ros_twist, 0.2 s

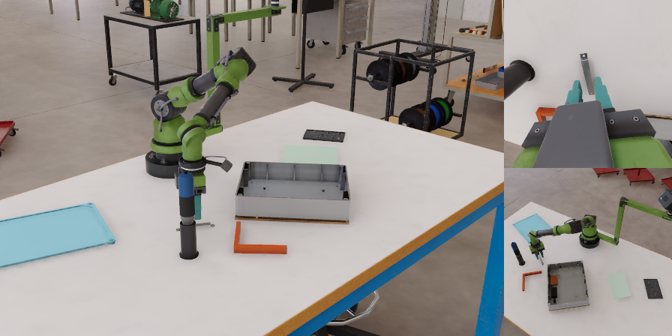R 363 -210 47, 0 0 -100, -87 50 0, 26. Camera 1523 -1155 803, -65 65 -39, 71 71 0

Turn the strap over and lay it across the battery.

twist: {linear: {x: 0.001, y: -0.002, z: -0.056}, angular: {x: 0.00, y: 0.00, z: 0.00}}
gripper: {position: 0.026}
